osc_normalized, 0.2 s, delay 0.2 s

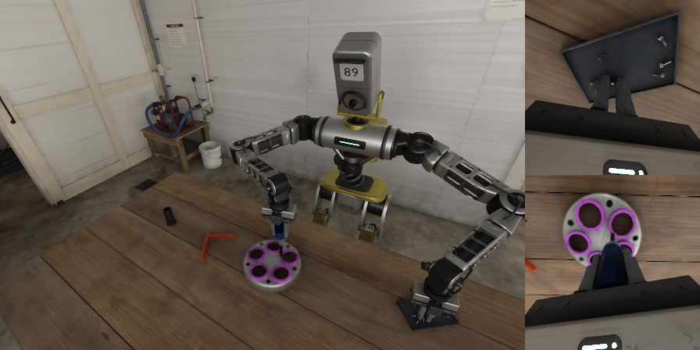R 451 -112 179, 0 0 -100, -25 97 0, 33. L 402 372 16, 0 0 -100, -18 98 0, 11. Base. Camera 1021 246 854, -68 -50 -54, -55 83 -7

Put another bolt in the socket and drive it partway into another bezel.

[0.000, 0.000, 0.000, 0.000, 0.000, 0.000, 0.58, 0.000, 0.000, -0.001, 0.000, 0.000, 0.000, 0.92, 0.000, 0.000, 0.000]
